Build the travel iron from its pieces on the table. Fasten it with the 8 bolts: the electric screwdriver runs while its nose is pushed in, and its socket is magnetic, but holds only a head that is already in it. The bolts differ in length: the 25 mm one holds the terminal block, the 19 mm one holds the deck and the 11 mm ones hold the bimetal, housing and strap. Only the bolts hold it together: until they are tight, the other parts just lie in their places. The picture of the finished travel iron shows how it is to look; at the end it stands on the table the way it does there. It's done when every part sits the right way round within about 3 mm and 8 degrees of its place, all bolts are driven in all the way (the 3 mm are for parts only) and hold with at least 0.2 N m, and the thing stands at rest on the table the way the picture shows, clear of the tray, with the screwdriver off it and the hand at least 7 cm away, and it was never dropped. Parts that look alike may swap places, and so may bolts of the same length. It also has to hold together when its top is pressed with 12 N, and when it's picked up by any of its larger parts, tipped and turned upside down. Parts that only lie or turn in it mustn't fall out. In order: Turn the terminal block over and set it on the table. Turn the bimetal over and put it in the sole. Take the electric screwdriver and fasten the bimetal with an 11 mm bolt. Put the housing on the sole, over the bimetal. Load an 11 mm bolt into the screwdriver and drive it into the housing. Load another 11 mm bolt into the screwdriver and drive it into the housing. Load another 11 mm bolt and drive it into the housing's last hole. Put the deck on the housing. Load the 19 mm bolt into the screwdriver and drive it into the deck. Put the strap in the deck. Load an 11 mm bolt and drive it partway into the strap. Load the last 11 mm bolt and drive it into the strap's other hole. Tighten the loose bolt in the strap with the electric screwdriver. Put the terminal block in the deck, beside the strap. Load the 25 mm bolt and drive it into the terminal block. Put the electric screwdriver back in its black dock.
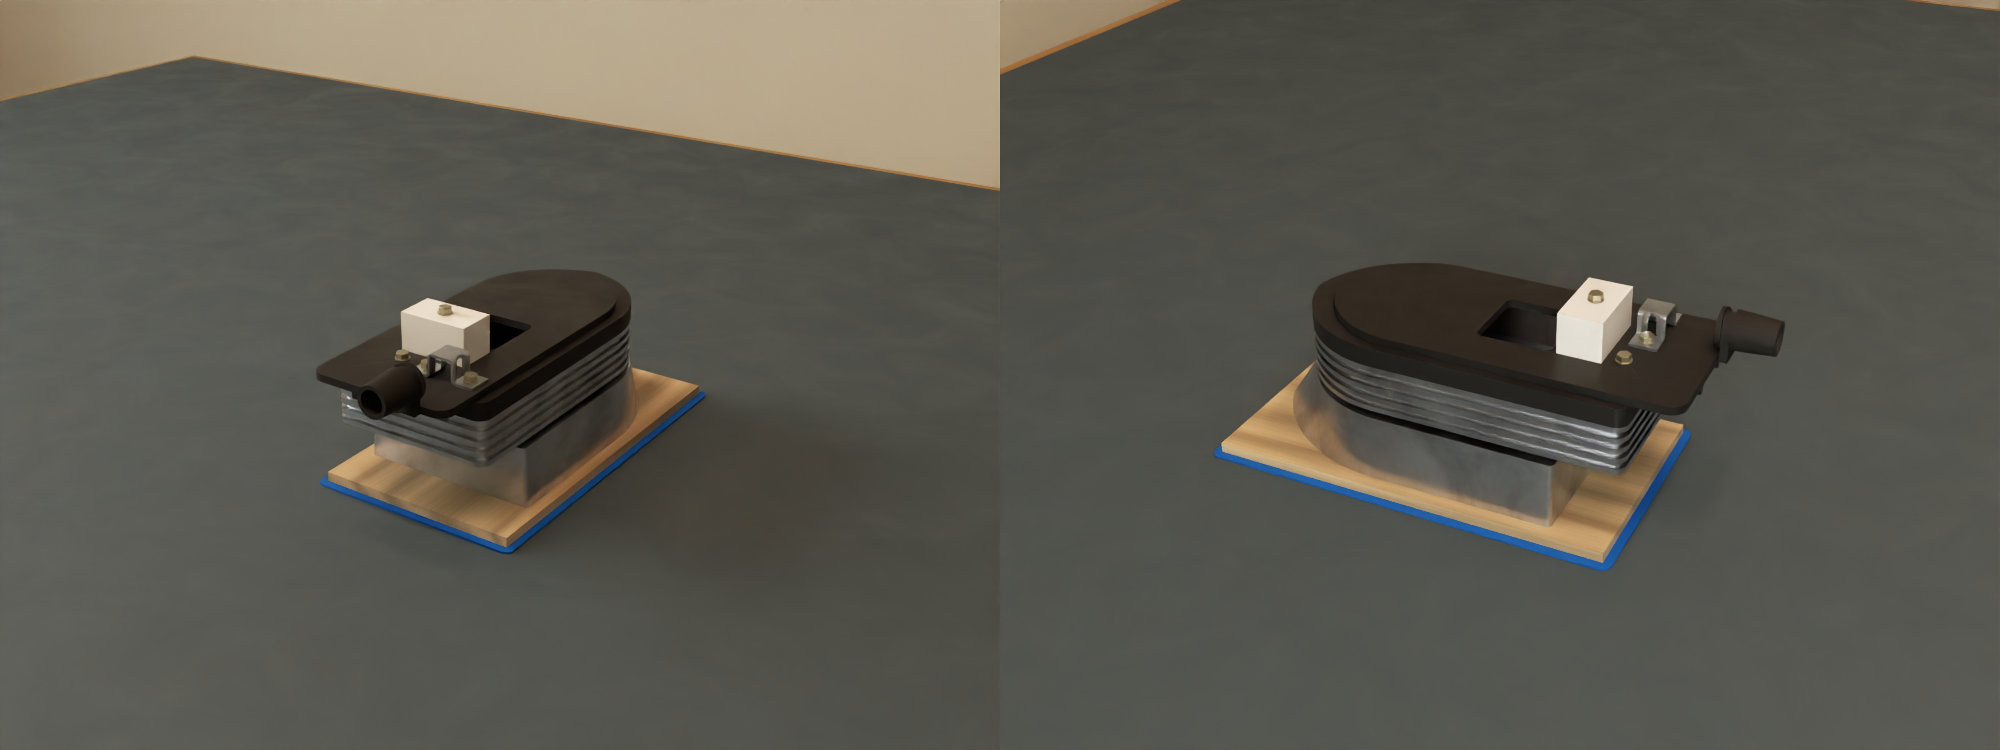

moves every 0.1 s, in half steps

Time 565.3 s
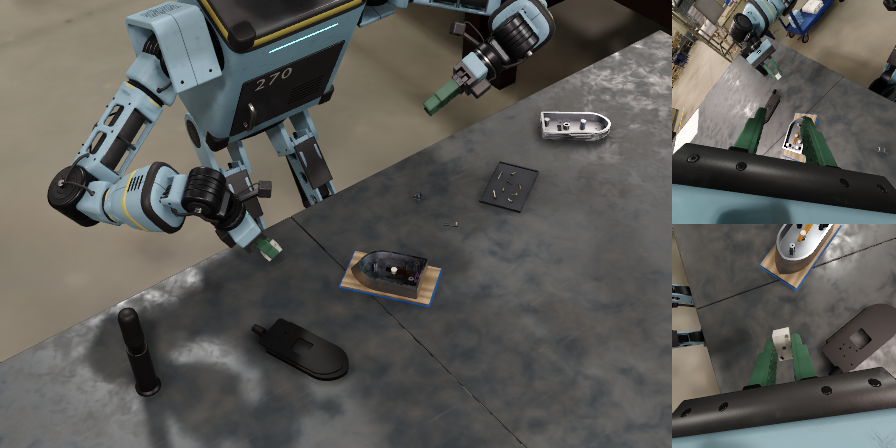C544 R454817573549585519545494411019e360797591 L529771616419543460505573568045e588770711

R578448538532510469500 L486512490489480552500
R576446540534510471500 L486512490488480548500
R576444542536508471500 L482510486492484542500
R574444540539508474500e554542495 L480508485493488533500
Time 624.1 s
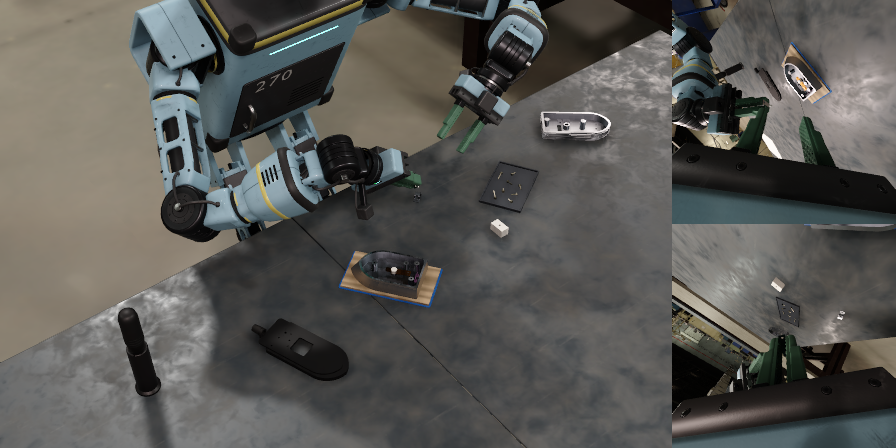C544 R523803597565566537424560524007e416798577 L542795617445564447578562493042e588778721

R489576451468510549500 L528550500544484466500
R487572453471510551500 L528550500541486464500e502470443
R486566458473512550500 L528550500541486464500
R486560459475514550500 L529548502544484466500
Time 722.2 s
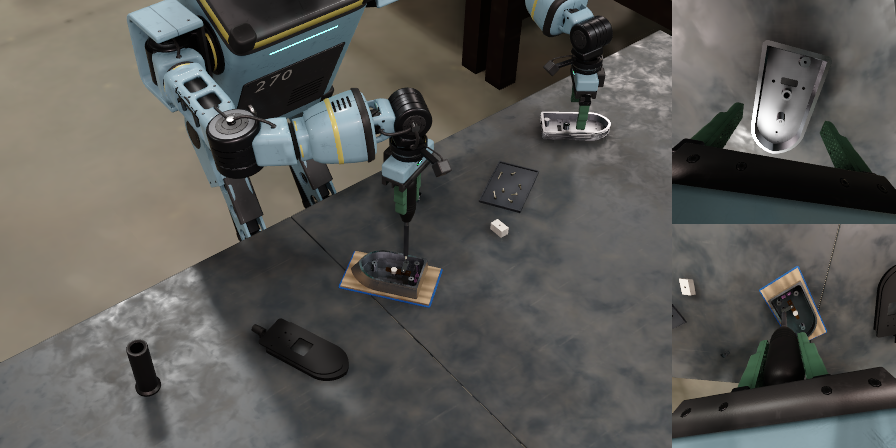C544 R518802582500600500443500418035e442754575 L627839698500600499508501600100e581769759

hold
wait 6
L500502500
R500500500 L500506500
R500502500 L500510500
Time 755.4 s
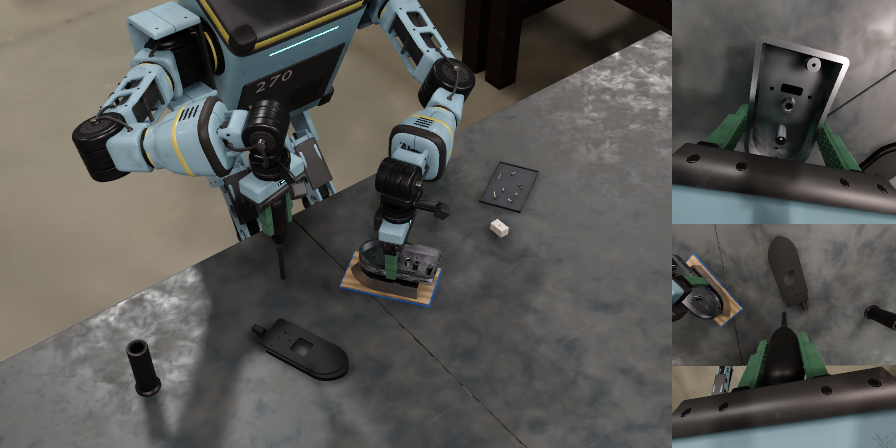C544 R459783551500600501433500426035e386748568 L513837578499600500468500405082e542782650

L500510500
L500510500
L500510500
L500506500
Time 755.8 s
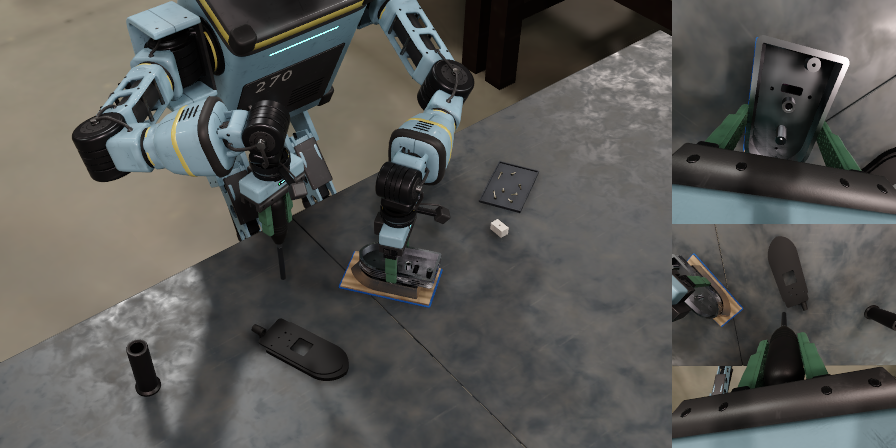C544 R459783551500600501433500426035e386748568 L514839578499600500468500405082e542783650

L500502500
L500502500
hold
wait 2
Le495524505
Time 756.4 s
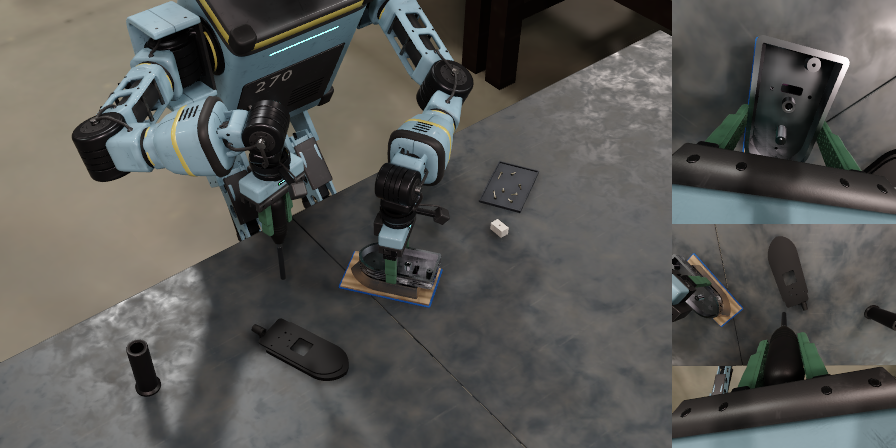C544 R458783551500600501433500426035e386748568 L514840578500600500468500405082e541783650

hold
hold
hold
hold
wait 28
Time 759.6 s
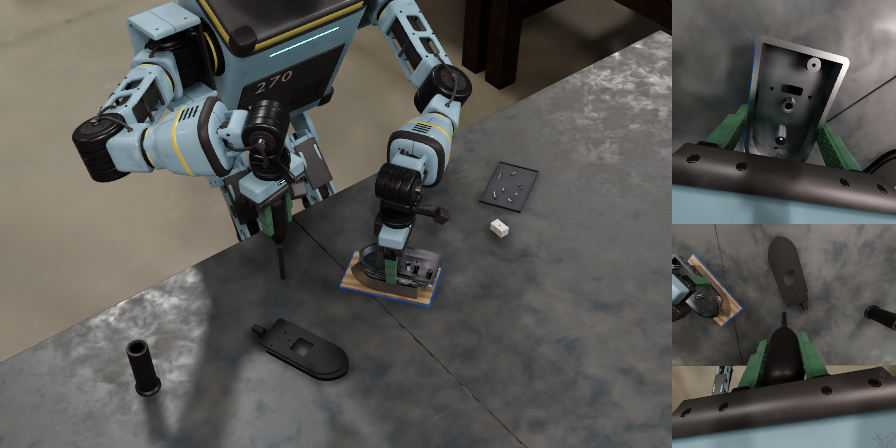C544 R458783551500600501433500426035e387748568 L514840578500600500468500405082e541786650

hold
hold
hold
hold
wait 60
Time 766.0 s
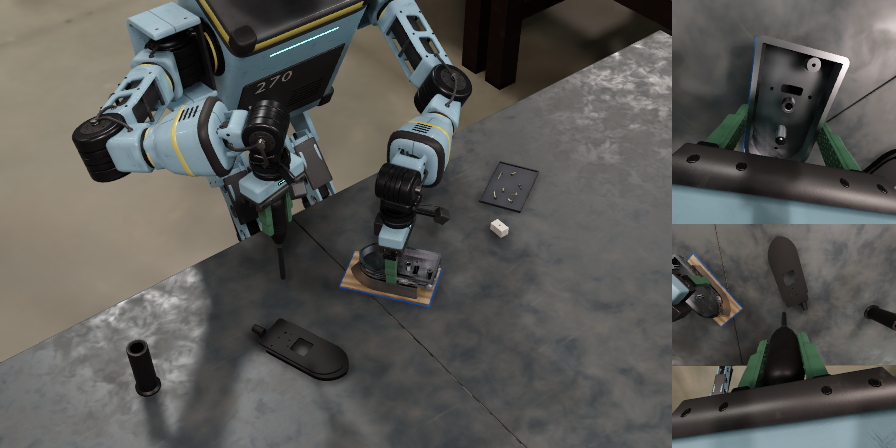C544 R458782551500600501433500426035e387748568 L514840578500600500468500405082e541786650

hold
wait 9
L500502500500500500514
hold
hold
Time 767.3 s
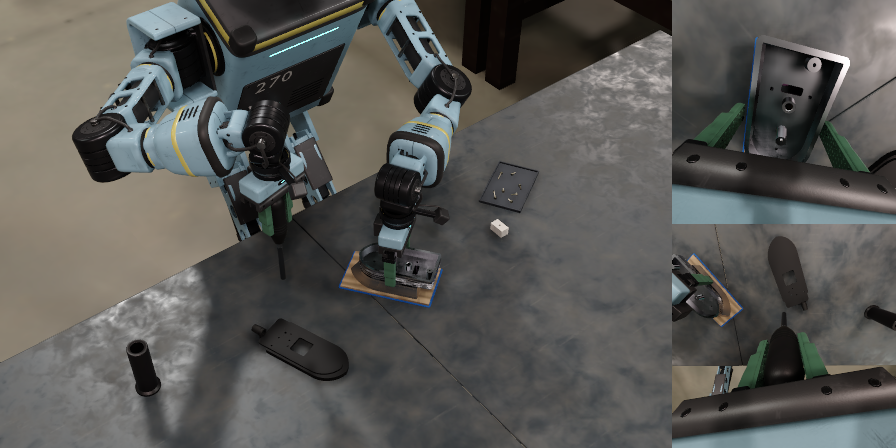C544 R458783551500600501433500426035e387748568 L514840578500600500468500405096e540786650

L500500500498500502500
hold
L500496502
L498488500
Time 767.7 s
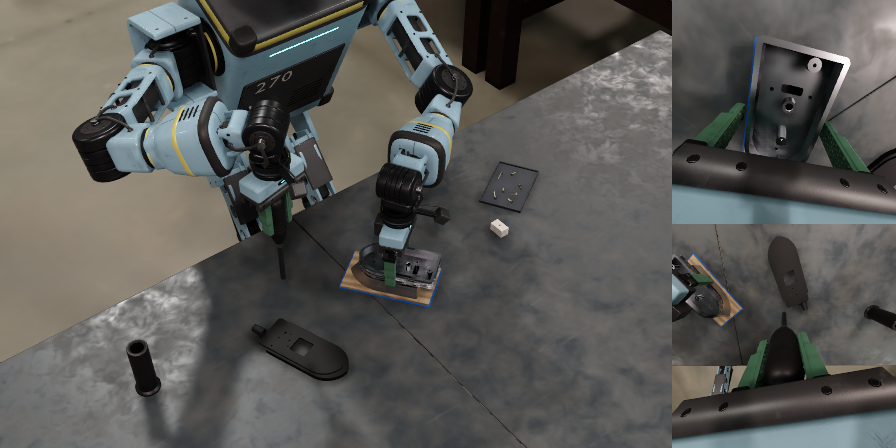C544 R459782551500600501433500426035e387748568 L514840578499600500468499405096e541786651

L500478500
L502468502
L509464509
L516464516500498500500
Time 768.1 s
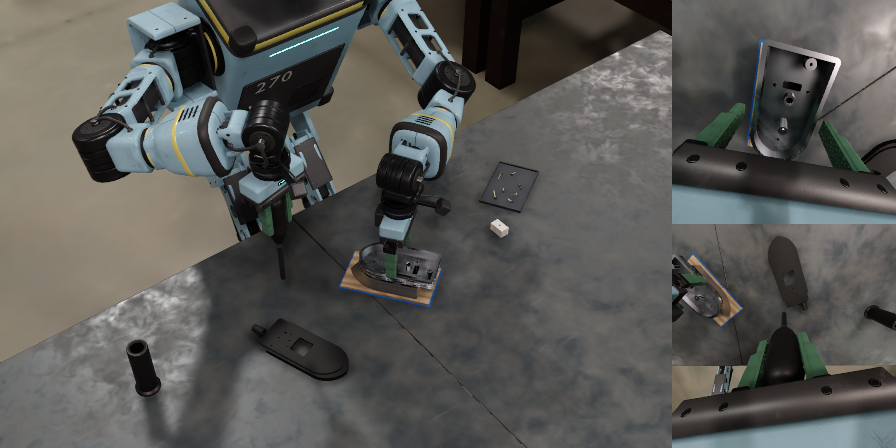C544 R458782551500600501433500426035e387748568 L514833579499600499468499405096e543784651

L530472530
L544482542500496500500
L558492553
L563498558502496500460
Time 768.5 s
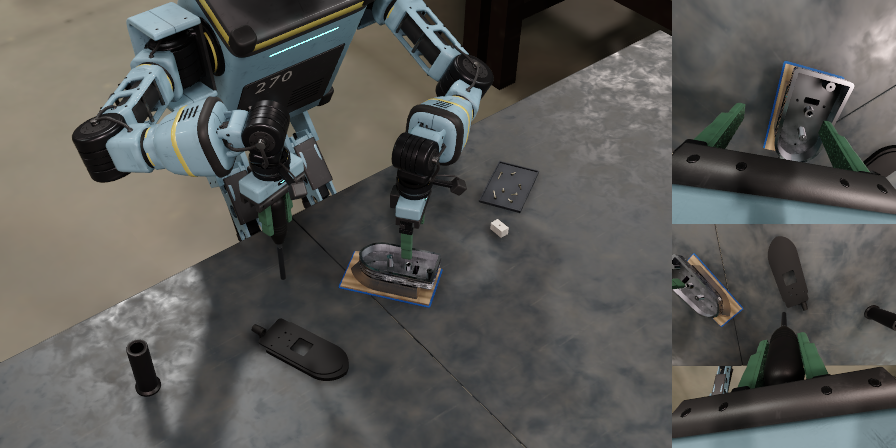C544 R458783551500600501433500426035e386748568 L524829588499600499470499405096e554785658

L567504561502494500460
L567506561500494500460
L567508563500494502460e556506567
L565510564502494502460
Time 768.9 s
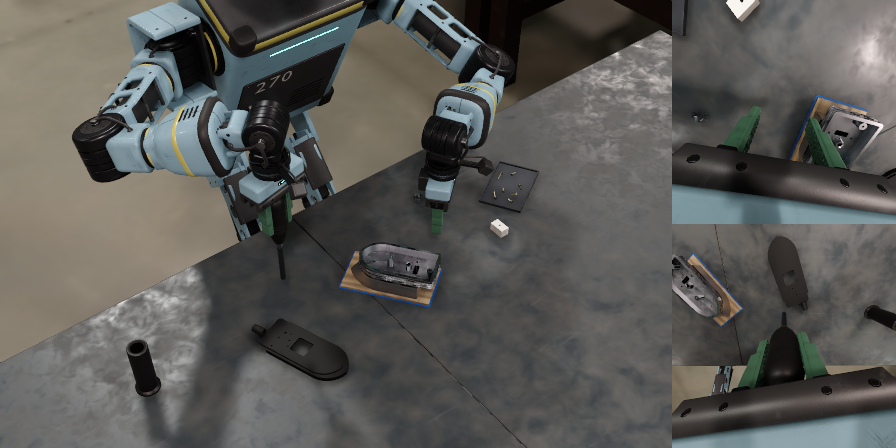C544 R458782551500600501433500426035e386748568 L538830602499600499475499403051e568788673

L565512562502494500460
L567514561500496500472
L567510559500496500500
L567510561500494500500
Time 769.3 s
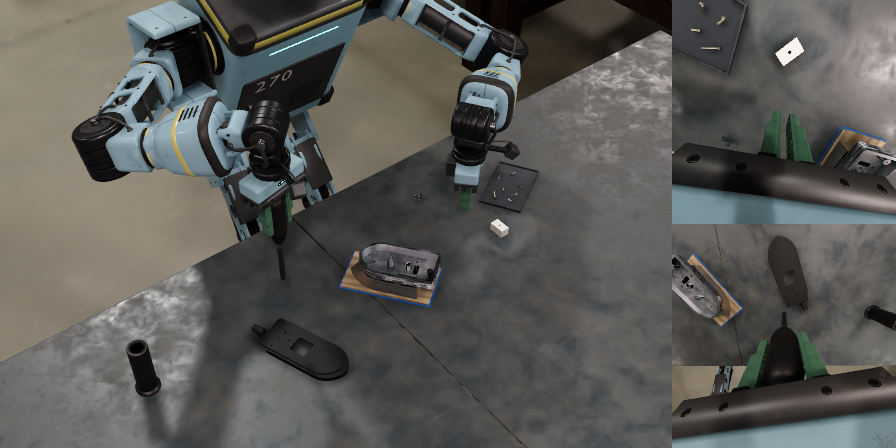C544 R458783551500600501433500426035e386748568 L553832615499600499479499402008e577789688

L567512563500494500500
L565512562500494500500
L565510560
L565510560502496500500
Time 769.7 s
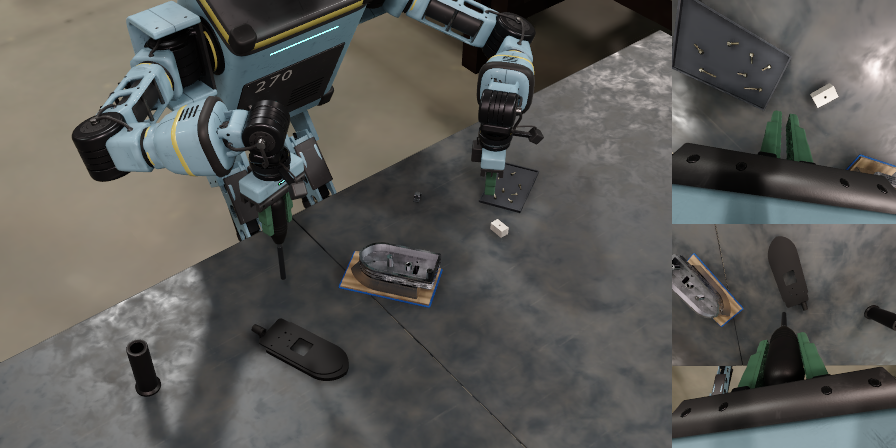C544 R459783551500600501433500426035e386748568 L568835629499600499482499402008e583788705

L560514554502494500500
L549520546500496500500
L535524534500498500500e507492539
L521524519500498500500
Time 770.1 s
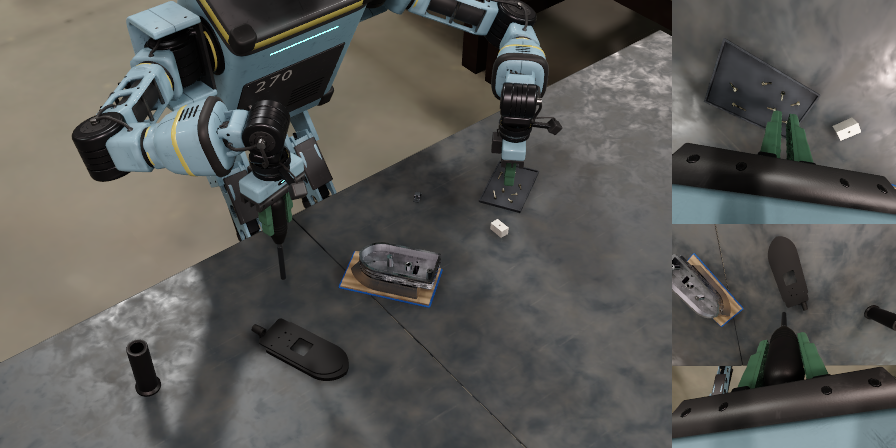C544 R459783551500600501433500426035e386748568 L579839639499600499485499401008e585786717

L511518509
L503512504
L500506500
hold
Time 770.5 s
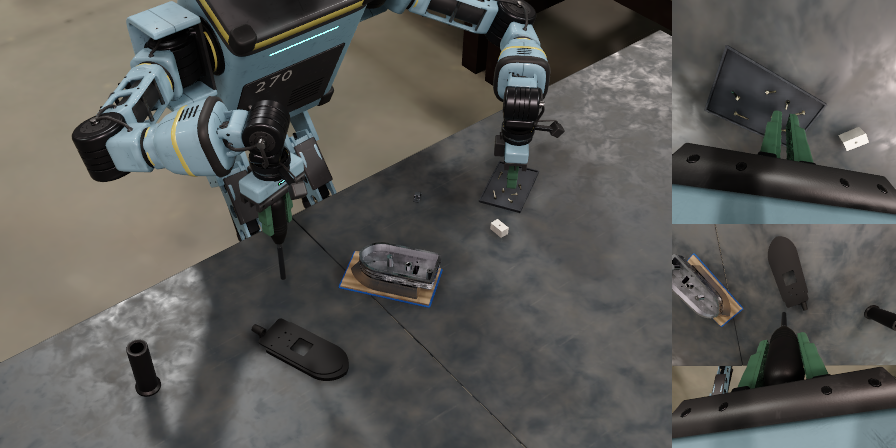C544 R458782551500600501433500426035e386748568 L580842640499600499486499401008e585787718

hold
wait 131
L500502500
L500506500
L500512500
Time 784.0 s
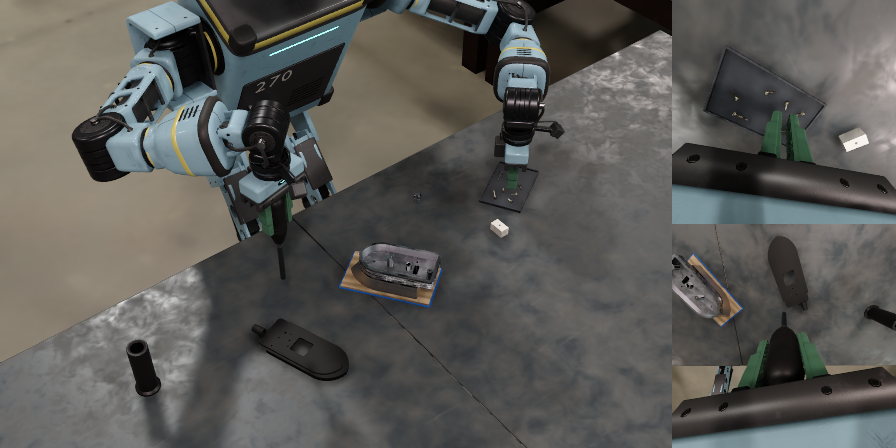C544 R458783551500600501433500426035e386748568 L580843640499600499486499401008e585787718

L500520500
L500526500
L500524498
L500518500
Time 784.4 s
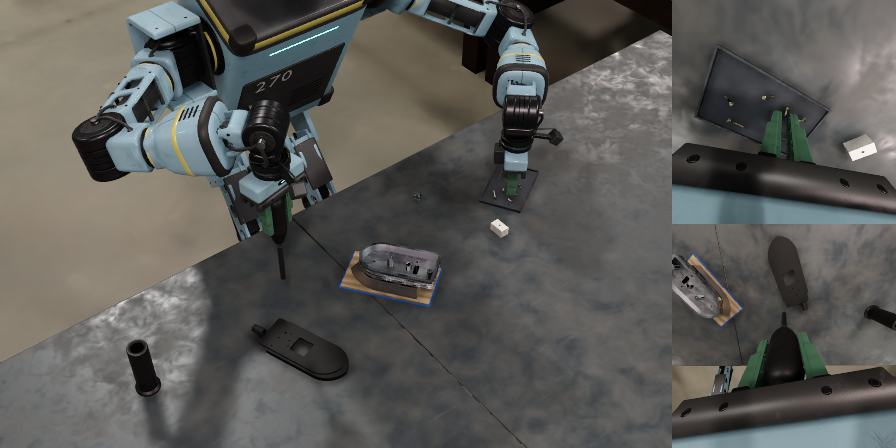C544 R459783551500600501433500426035e386748568 L580848640499600499486499401008e584789718

L498512500
L500508500500500500503
L500504500500500500503
L500502502500500500496
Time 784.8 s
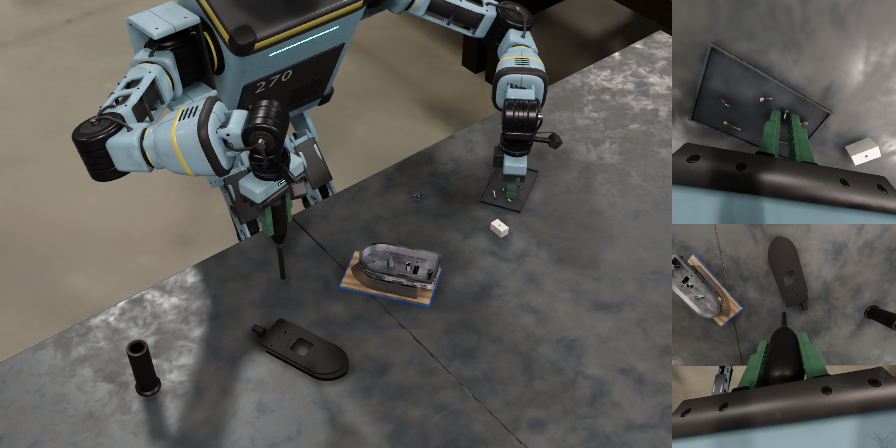C544 R458782551500600501433500426035e386748568 L580849640499600499486499401011e584789717

hold
L500502500
hold
hold
hold
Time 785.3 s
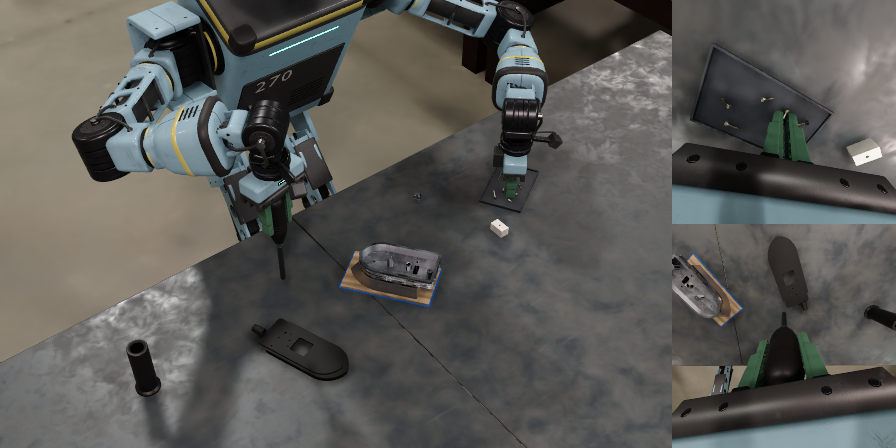C544 R458782551500600501433500426035e386748568 L580849640499600499486499401004e584789718

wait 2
L502502500
L504502499
L506502499
L506502497
L506502497
L506502499
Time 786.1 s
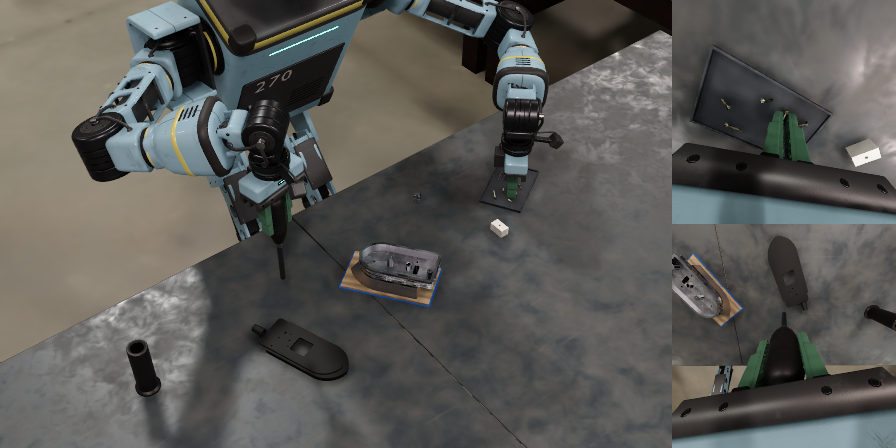C544 R458782551500600501433500426035e386748568 L580849640499600499486499401004e584789717

L506502499500500500495
L504502499
hold
hold
hold
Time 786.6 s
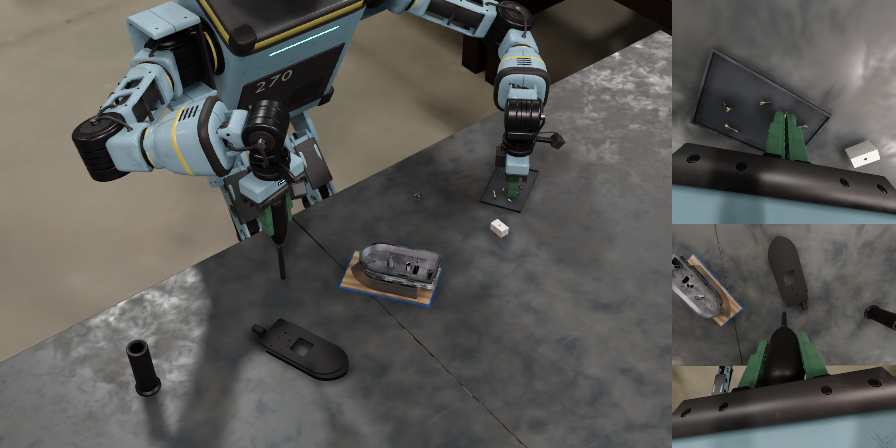C544 R458782551500600501433500426035e386748568 L581849640499600499486499401001e584789717

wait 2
L500498500
L500492500
L500480500
L500468500
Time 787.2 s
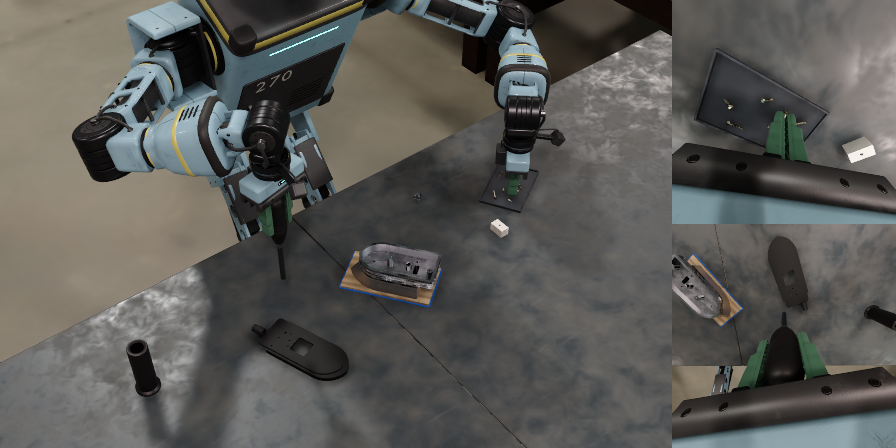C544 R459783551500600501433500426035e386748568 L581846640499600499486499401001e584789717

L500468500
L500476500
L500488500
L500496500
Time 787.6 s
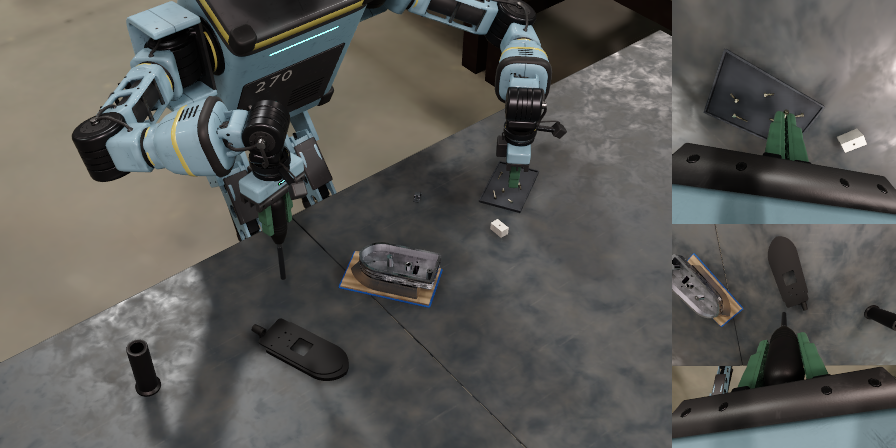C544 R459783551500600501433500426035e386748568 L581842640499600499486499401001e585787717

hold
hold
Le474560500
hold
hold
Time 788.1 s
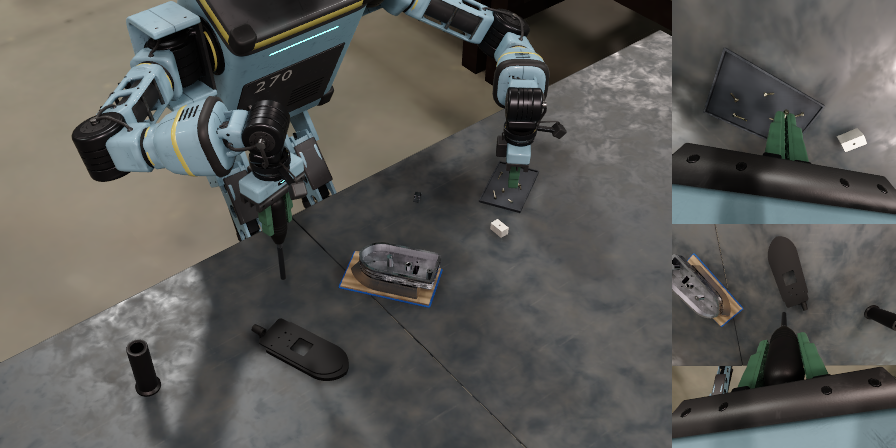C544 R459783551500600501433500426035e386748568 L581842640499600499486499401001e582794717

hold
hold
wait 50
R505496505 L498498498495502497500
R514496512 L493496495491506495500
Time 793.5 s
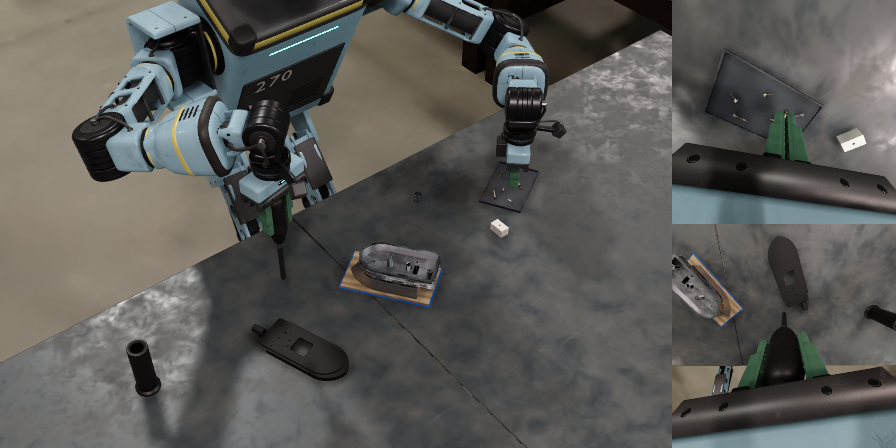C544 R459782551500600501433500426035e387748568 L581842640500600498485498401001e582794718

R528492524498498500500 L486494488484514490500
R539490535 L479492483475522483500
R551488547500496500500 L471488478467528480500
R560488556 L462482471461532479500
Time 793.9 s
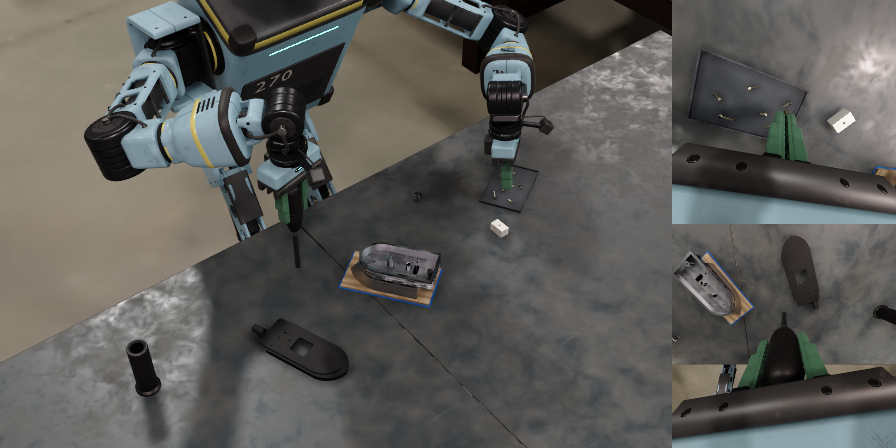C544 R467781558500600500434500425035e394747567 L576840636510597480469484406001e582794723

R567488559500496500500e558484498 L455480468459534479500
R569488559500494500500e559468502 L451478468457536482500
R568488557e559464506 L449478467455536484500
R567488557500496500500 L445478467456538486500
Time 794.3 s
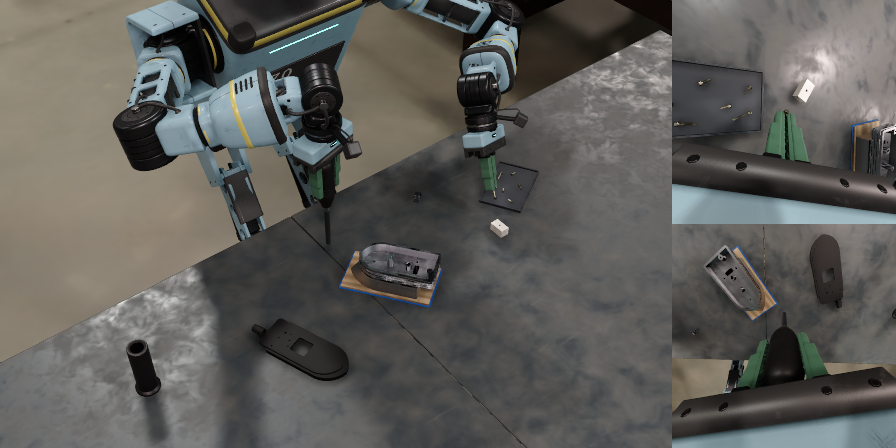C544 R482779571499600500437500423035e407741567 L566835629513583447442463427001e580795732

R569486559500496498500 L441474466456540486500
R567486559500496498500e569482515 L439474468458538488500
R567488557500496500500 L439472468458540490500e495514519
R564490556500496500500 L439470468458540490500
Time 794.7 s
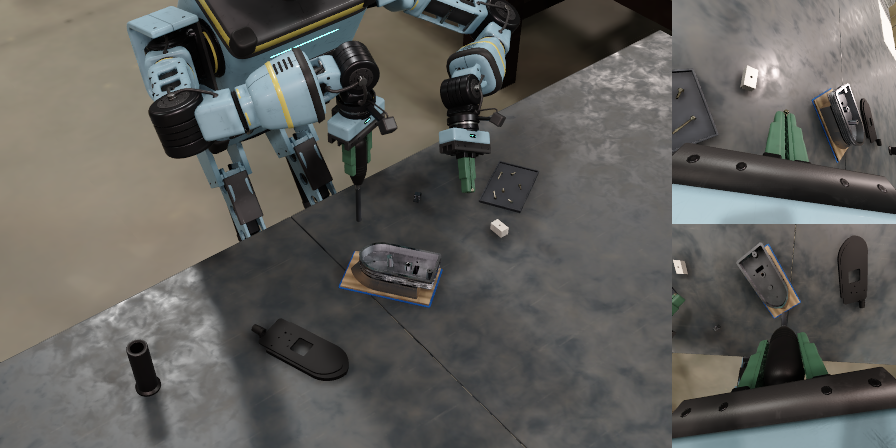C544 R497777585499600500439499421035e423738571 L552829621500561421421451463001e579798737

R564492556500496498500 L439468468458540488500
R562506556500496500500 L436476473460542487500
R559502550500496498500 L438472472460542487500
R553504545500496498500 L438472474460544485500
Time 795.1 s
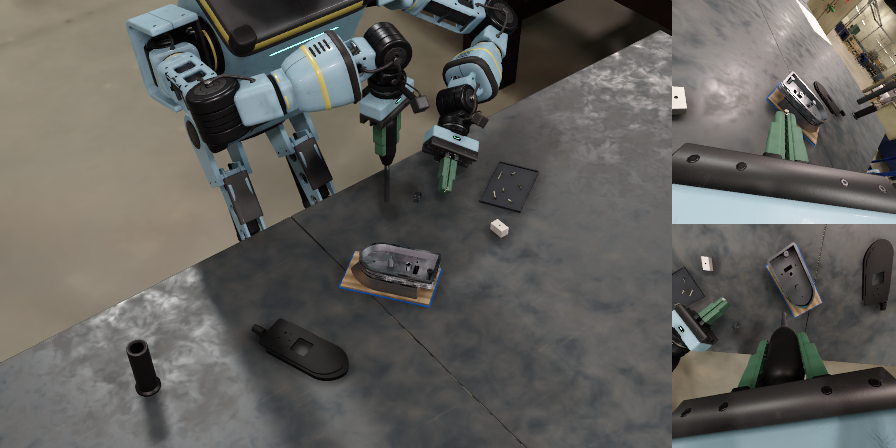C544 R511776597500600500442500419035e438736576 L538823615478535409411455504001e578799737

R537504535 L438474474462544485500
R523502523500498500500 L440474476463544483500
R512502511 L442480478467542480500
R505500503 L444488477469542480500
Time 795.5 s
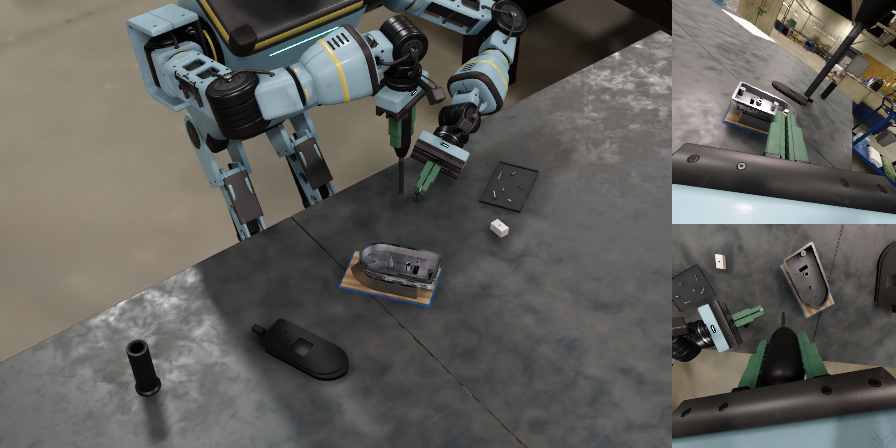C544 R517777602500600500443500418035e445737580 L525817609451514414414474544001e582793726

L450496477471540480500
L460502475477536481500
L471504482484526484500
L482504488490516489500
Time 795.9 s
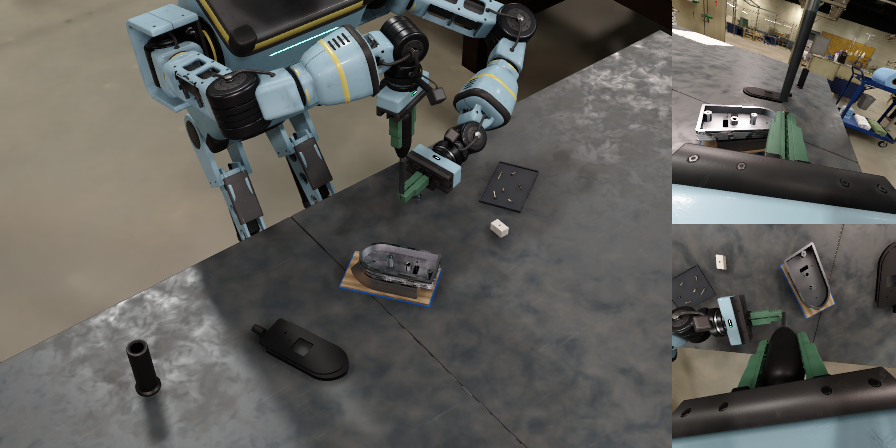C544 R517777602500600500443500418035e445737580 L516817605432508427427496568001e584787710

L491502493495508495500
hold
hold
L500500500500500500500
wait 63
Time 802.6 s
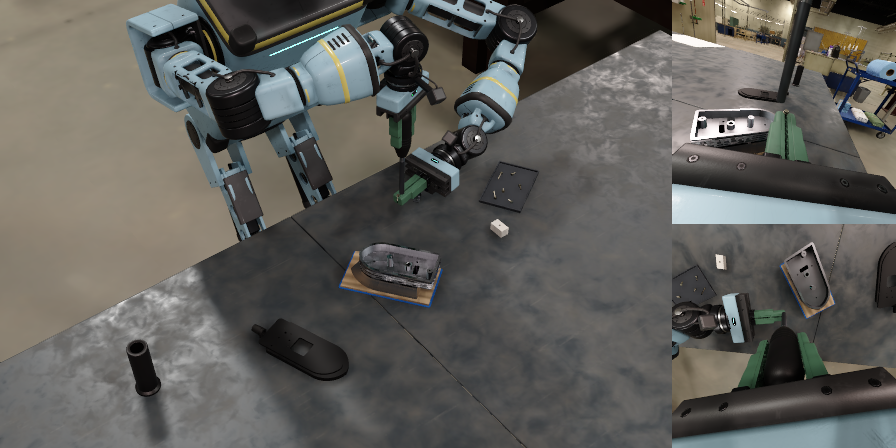C544 R517777602500600500443500418035e445737580 L515818604429508430430499571001e584786708

R498500502
R495502505
R493504505
R491508507
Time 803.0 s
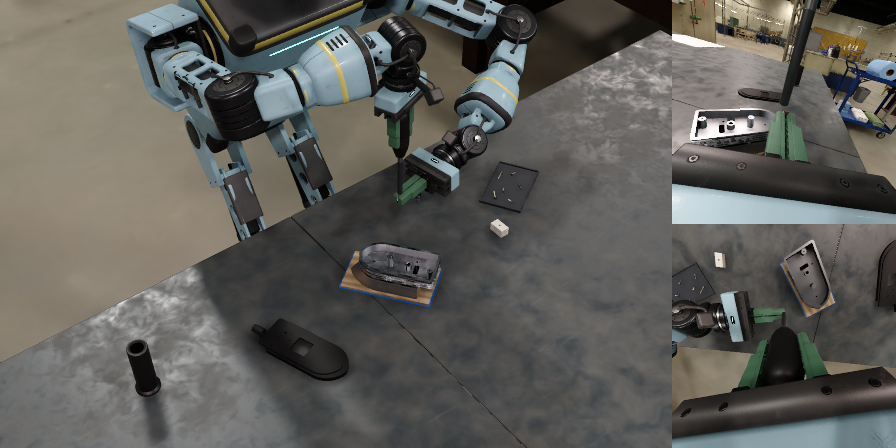C544 R516778603500600500443500418035e444737579 L515818604429508430430499571001e584786708

R493508507
R497508505
R500508502
R500510500
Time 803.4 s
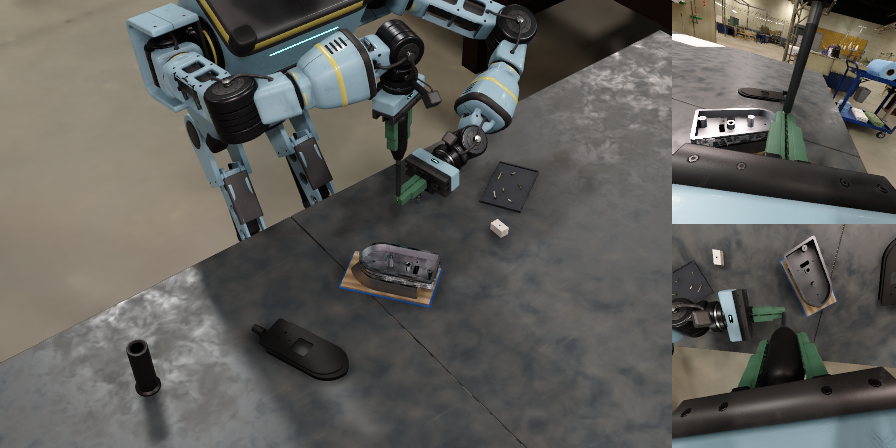C544 R515780604500600500443500418035e443738578 L515818604429509430429499571001e584786708

R500510500
R500512500 L498494500
R500510500
R500508500
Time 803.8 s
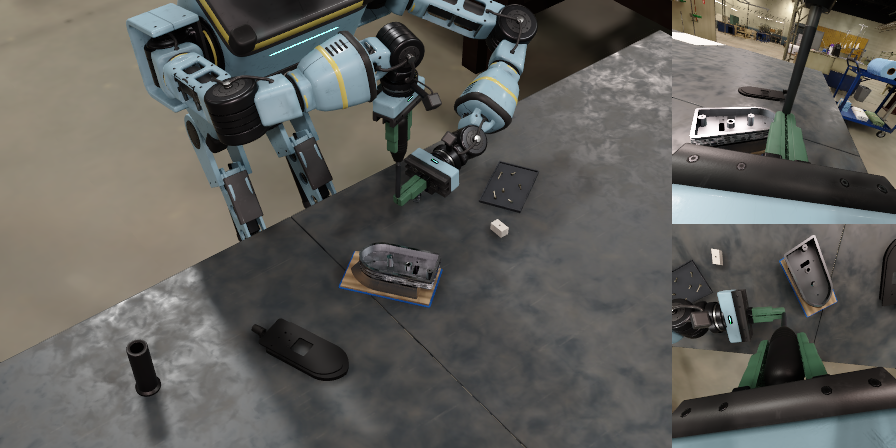C544 R515782604500600499443500418035e444739578 L515818604429509430430499571001e584786707

R500504500
R500500500
R500498500
R500496500
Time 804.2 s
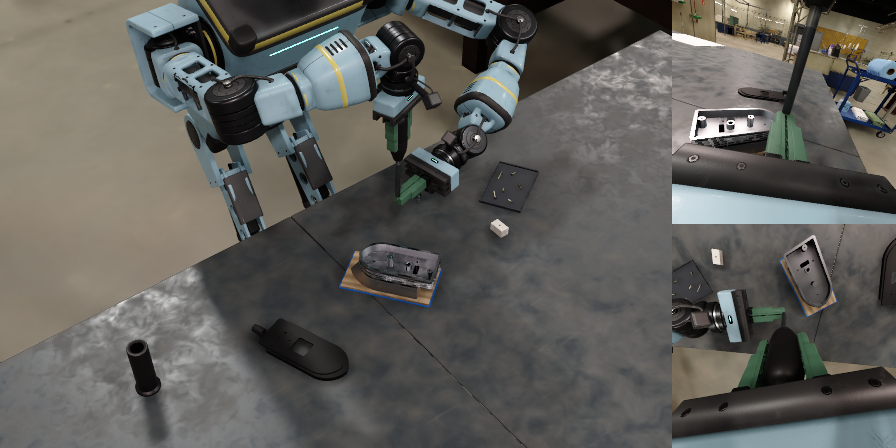C544 R515781604500600500443500418035e444739578 L514818604429509430430500571001e584786707

hold
hold
hold
R500500500
Re520580495
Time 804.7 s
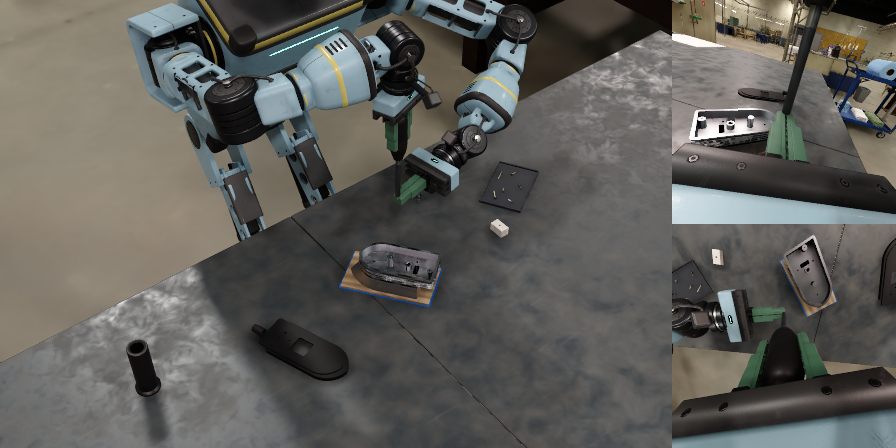C544 R515780604500600499443500418035e444738578 L514817604429508430430500571001e584786708

Le500498500
Re504526499
hold
hold
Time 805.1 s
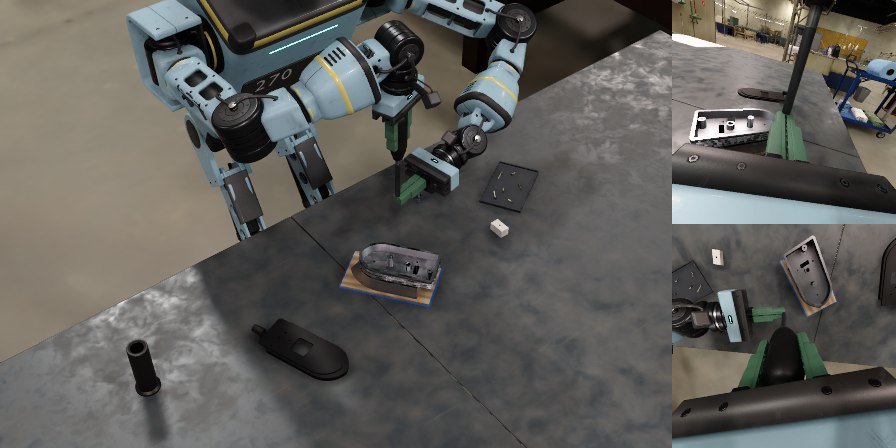C544 R515781604500600500443500418035e446748578 L514818604429508430430499571001e584785707

hold
hold
hold
hold
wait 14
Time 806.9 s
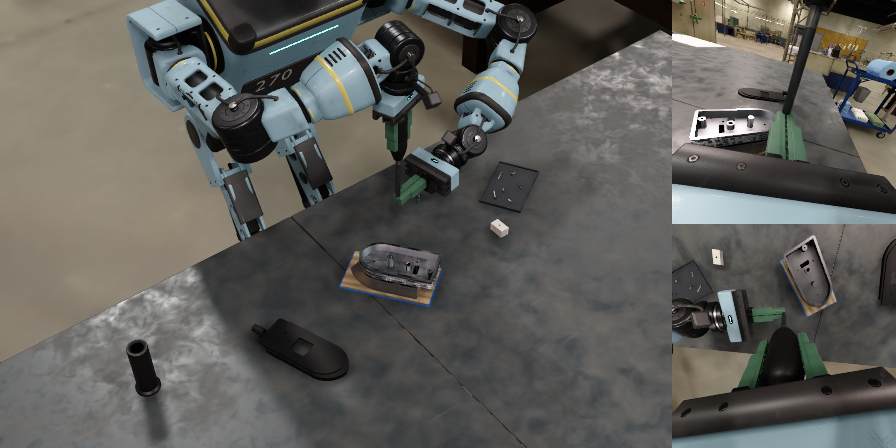C544 R515781604500600500443500418035e446748578 L514818604429508430430499571001e584785707

hold
hold
hold
hold
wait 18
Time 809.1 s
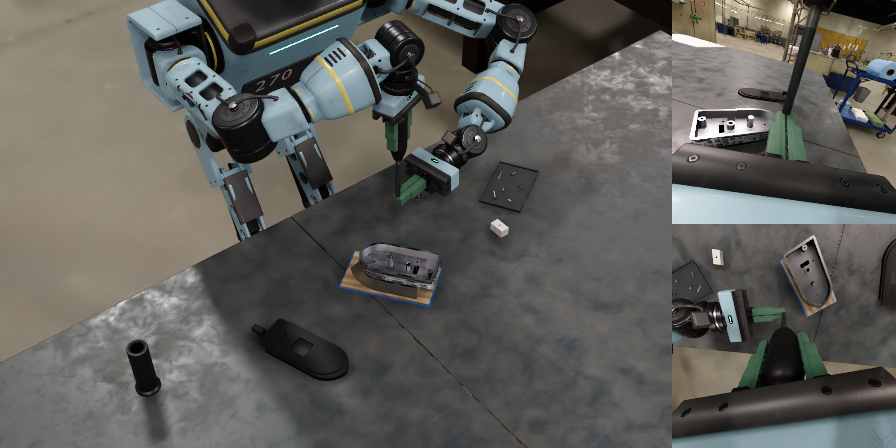C544 R515781604500600500443500418035e446748578 L514818604429508430430499571001e584785707

hold
hold
hold
hold
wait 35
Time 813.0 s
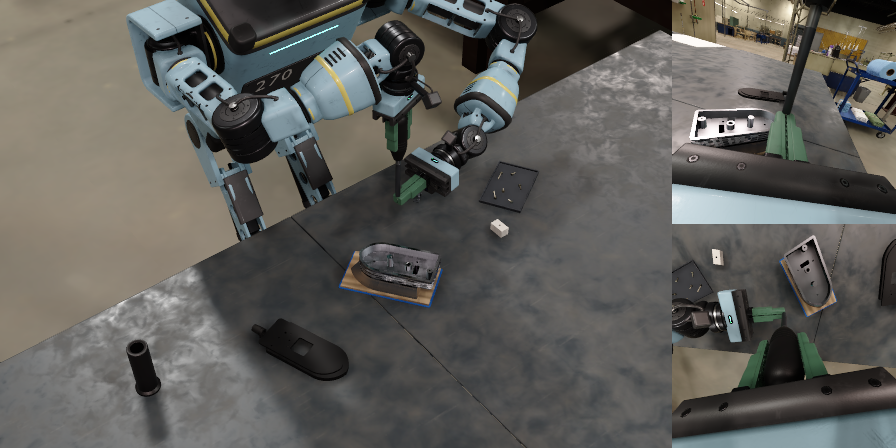C544 R515781604500600500443500418035e446748578 L514818604429508430430499571001e584785707

L500500500500500500514
L500500500500500500511
hold
hold
R500496500 L503500504
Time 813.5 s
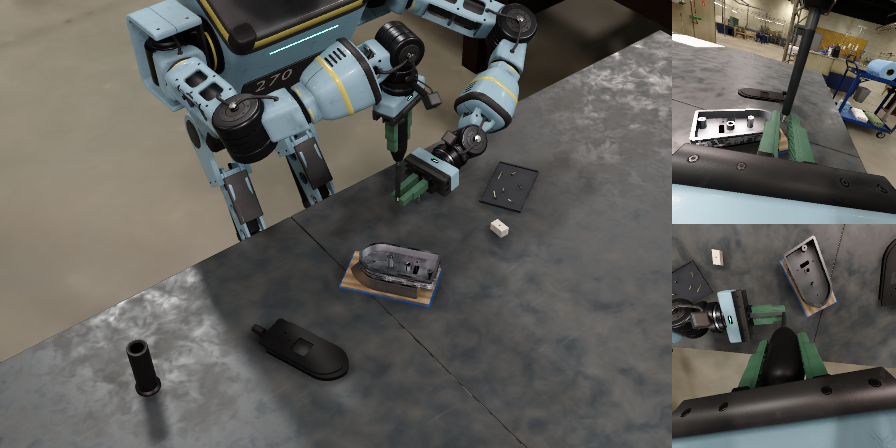C544 R515781604500600500443500418035e446748578 L514818604429508430430500571011e584785707

R500494500e498488500 L507500507
R495492495 L516500514500498500500
R490492485e483482492 L527498520504494499500
R482496472e470476488 L540502523512488500500
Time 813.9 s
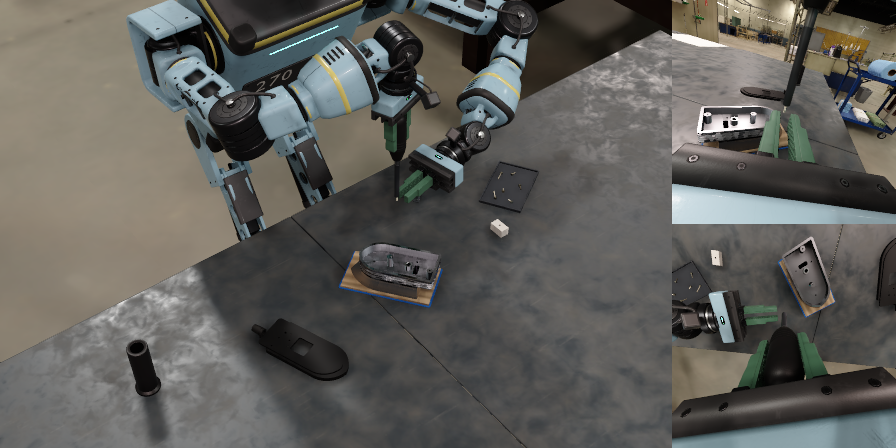C544 R514780602500600500443500418035e444746577 L518817606431509428428499569011e585784712

R472504457e457476482 L548508526520478499500
R466516446 L558510522526470498500
R459536439 L562524524536462497500
R465532440 L569516521540460495503
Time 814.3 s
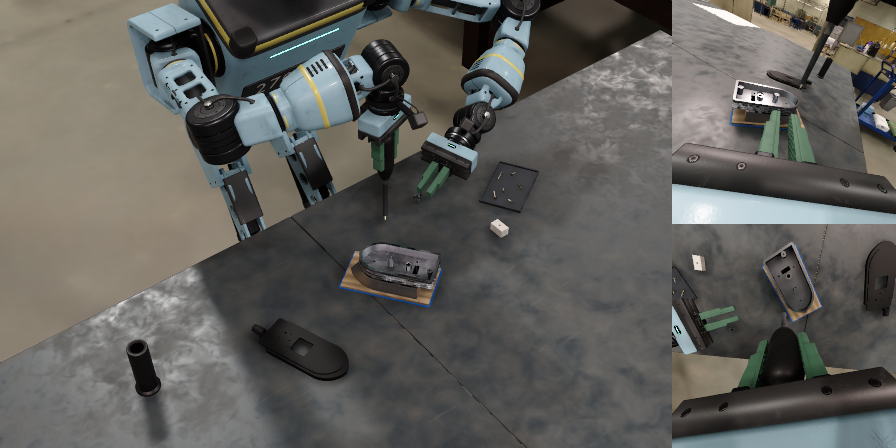C544 R507784591500600500443500418035e434745572 L530820612448526418415487550011e588779723

R469542450e459520483 L570526527543460492500
R479542465 L572528526545462492494
R489542479 L575528528549462489500e508438499
R495542491 L575530532551464489500
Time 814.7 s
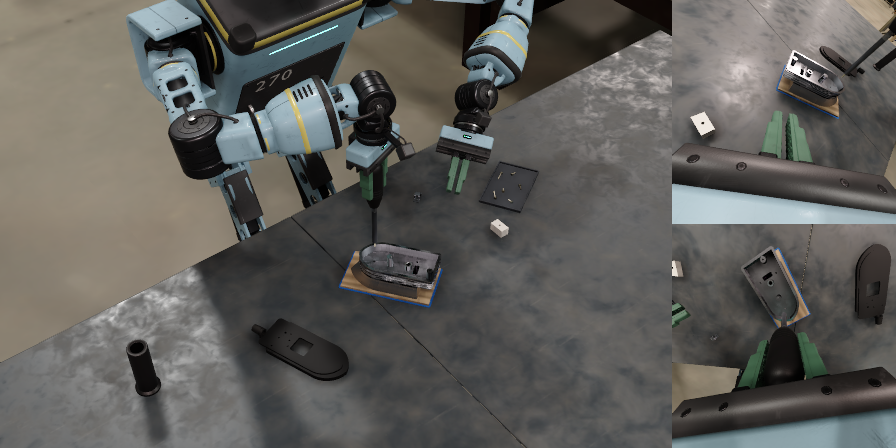C544 R502794583500600500443500418035e427751569 L547826618475556421403481517007e590766726

R497532496 L571526535553468491500
R500524500 L571524535555470490500
R500516500 L567524535555472492500
R500508500 L563524536556474496500
